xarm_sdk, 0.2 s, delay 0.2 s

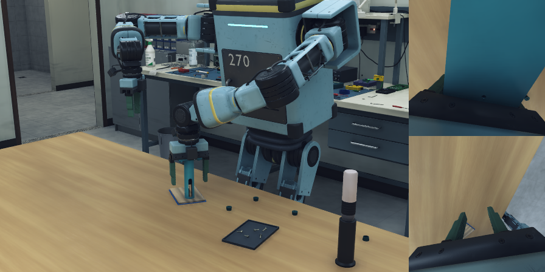R 364 -288 231, 0 1 -100, -87 -50 0, 48. L 392 17 68, 0 0 -100, -88 48 0, 90. Base. Camera 1469 1200 650, -67 -69 -27, -72 70 -1
right.set_servo_cartesian([364.3, -288.4, 231.1, -180.0, 0.5, -59.9])
right.set_gripper_position(371)
left.set_servo_cartesian([391.9, 16.5, 68.5, -180.0, 0.0, -118.6])
left.set_gripper_position(696)
base.move(0.0, 0.0, 0.0)

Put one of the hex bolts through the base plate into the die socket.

right.set_servo_cartesian([364.2, -288.4, 231.0, -180.0, 0.5, -60.0])
left.set_servo_cartesian([392.3, 16.5, 81.0, -180.1, 0.0, -118.6])
base.move(-0.1, 0.1, 0.0)
